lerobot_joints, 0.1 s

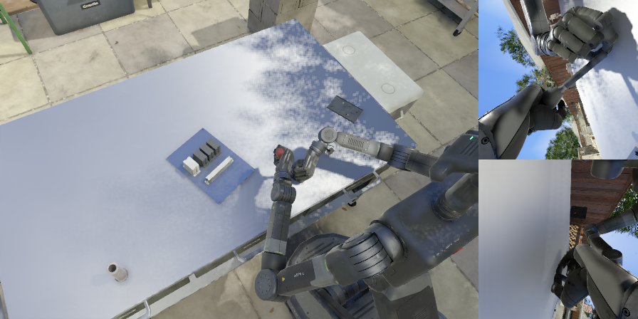R joints 45 13 -53 73 98 -70 -144, 448 95 4, 33 75 -58, -91 41 0, 0, tips 18 39 106, 20 51 107, 7 45 64, -10 43 57, -22 41 51. L joints 17 39 -31 116 20 -22 -49, 533 145 120, 95 6 -31, -13 97 -20, 0, tips 35 -62 103, 20 -35 71, 5 -34 71, -9 -30 67, -21 -29 65. Torso joints 256. Base. Camera 28 654 1244, 41 -28 -87, -50 -86 4
{"right_j1.pos": 44.6, "right_j2.pos": 12.8, "right_j3.pos": -52.6, "right_j4.pos": 72.7, "right_j5.pos": 98.2, "right_j6.pos": -69.8, "right_j7.pos": -144.1, "right_grip.pos": 0, "right_thumb_x.pos": 18.0, "right_thumb_y.pos": 38.7, "right_thumb_z.pos": 105.5, "right_index_x.pos": 19.6, "right_index_y.pos": 51.4, "right_index_z.pos": 107.1, "right_middle_x.pos": 6.7, "right_middle_y.pos": 44.9, "right_middle_z.pos": 63.9, "right_ring_x.pos": -10.0, "right_ring_y.pos": 43.0, "right_ring_z.pos": 56.6, "right_little_x.pos": -21.9, "right_little_y.pos": 41.3, "right_little_z.pos": 51.3, "left_j1.pos": 17.0, "left_j2.pos": 39.2, "left_j3.pos": -30.9, "left_j4.pos": 116.2, "left_j5.pos": 19.8, "left_j6.pos": -21.9, "left_j7.pos": -48.7, "left_grip.pos": 0, "left_thumb_x.pos": 35.4, "left_thumb_y.pos": -62.2, "left_thumb_z.pos": 103.4, "left_index_x.pos": 19.6, "left_index_y.pos": -35.5, "left_index_z.pos": 70.8, "left_middle_x.pos": 5.4, "left_middle_y.pos": -34.1, "left_middle_z.pos": 70.6, "left_ring_x.pos": -8.9, "left_ring_y.pos": -29.7, "left_ring_z.pos": 67.0, "left_little_x.pos": -21.2, "left_little_y.pos": -28.7, "left_little_z.pos": 65.1, "t1.pos": 255.8, "forward.pos": 0.0, "left.pos": 0.0, "turn_left.pos": 0.0}

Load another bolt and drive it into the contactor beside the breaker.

{"right_j1.pos": 44.7, "right_j2.pos": 12.7, "right_j3.pos": -52.6, "right_j4.pos": 72.4, "right_j5.pos": 98.2, "right_j6.pos": -69.9, "right_j7.pos": -144.3, "right_grip.pos": 0, "right_thumb_x.pos": 18.2, "right_thumb_y.pos": 41.6, "right_thumb_z.pos": 104.9, "right_index_x.pos": 20.6, "right_index_y.pos": 47.0, "right_index_z.pos": 104.5, "right_middle_x.pos": 6.7, "right_middle_y.pos": 44.2, "right_middle_z.pos": 64.2, "right_ring_x.pos": -10.0, "right_ring_y.pos": 42.0, "right_ring_z.pos": 57.0, "right_little_x.pos": -21.7, "right_little_y.pos": 40.9, "right_little_z.pos": 52.8, "left_j1.pos": 16.1, "left_j2.pos": 38.7, "left_j3.pos": -30.5, "left_j4.pos": 116.3, "left_j5.pos": 18.7, "left_j6.pos": -21.6, "left_j7.pos": -49.0, "left_grip.pos": 0, "left_thumb_x.pos": 34.0, "left_thumb_y.pos": -65.3, "left_thumb_z.pos": 102.2, "left_index_x.pos": 21.6, "left_index_y.pos": -43.5, "left_index_z.pos": 56.0, "left_middle_x.pos": 5.4, "left_middle_y.pos": -45.2, "left_middle_z.pos": 55.6, "left_ring_x.pos": -8.9, "left_ring_y.pos": -40.7, "left_ring_z.pos": 51.0, "left_little_x.pos": -22.3, "left_little_y.pos": -40.7, "left_little_z.pos": 47.2, "t1.pos": 255.6, "forward.pos": 0.0, "left.pos": -0.1, "turn_left.pos": 0.0}
